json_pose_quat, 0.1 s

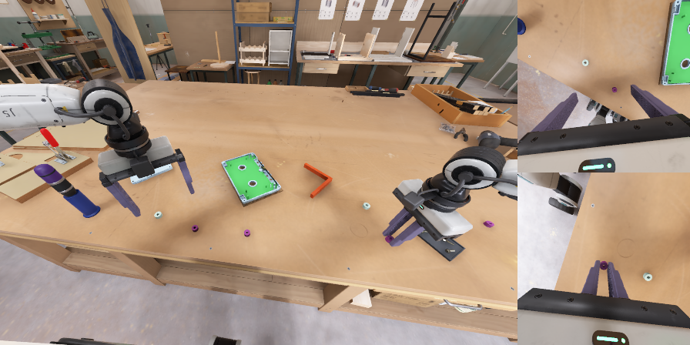R 425 -327 53, 0 1 -100, 97 26 1, 18. L 409 300 139, 0 0 -100, 64 -77 0, 128. Base. Camera 152 11 510, 72 9 -68, 13 -99 0
{"right": {"position": [0.425, -0.327, 0.053], "rotation": [0.000, -0.609, -0.793, -0.004], "gripper": 0.018}, "left": {"position": [0.409, 0.300, 0.139], "rotation": [0.001, -0.940, -0.342, -0.001], "gripper": 0.128}, "base": [0.000, 0.000, 0.000]}

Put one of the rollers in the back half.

{"right": {"position": [0.424, -0.327, 0.073], "rotation": [0.001, -0.609, -0.793, -0.003], "gripper": 0.013}}
